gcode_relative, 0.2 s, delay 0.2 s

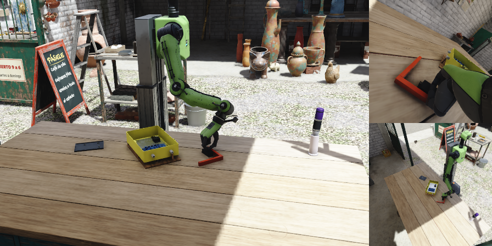R 389 -549 779, 0 0 -100, -70 -71 1, 0, tips 18 43 104, 19 54 108, 7 45 66, -10 42 58. Base. Camera 765 -2206 1590, -27 89 -37, 96 28 -3

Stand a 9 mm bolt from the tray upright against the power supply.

G91 G1 X0.0 Y0.1 Z-0.7 A0.2 B-0.1 C0.0 S0.0
